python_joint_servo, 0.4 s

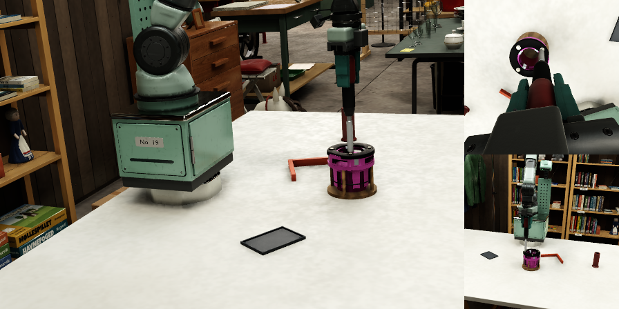R joints -16 23 -6 110 3 47 22, 431 52 286, 0 0 -100, -24 -97 0, 34. Camera 847 -1475 603, -41 86 -29, 91 40 -8
arm.servo_j([-0.272, 0.401, -0.103, 1.922, 0.051, 0.822, 0.391])
arm.gripper.move(0.034)

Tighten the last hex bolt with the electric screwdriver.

arm.servo_j([-0.343, 0.383, -0.089, 1.906, 0.044, 0.857, 0.479])
arm.gripper.move(0.000)
